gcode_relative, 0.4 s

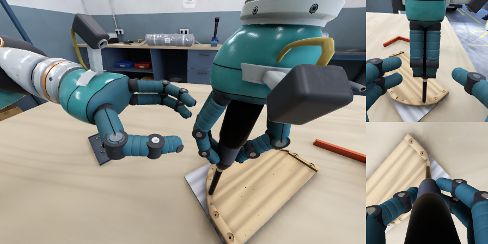R 325 -23 156, -2 5 -100, 0 100 5, 18, tips 0 -17 144, 12 19 146, -12 18 146. L 322 46 202, 0 -97 -25, -100 0 -1, 62, tips 0 40 139, 12 -39 140, -12 -39 140. Base. Head 12 36. Camera 194 18 298, 79 16 -59, 20 -98 0

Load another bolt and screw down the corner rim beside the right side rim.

T1 G91 G1 X0.4 Y-1.1 Z-1.9 A0.0 B0.0 C0.0 S3.9
T2 G91 G1 X0.0 Y0.0 Z0.0 A0.0 B0.0 C0.0 S61.4
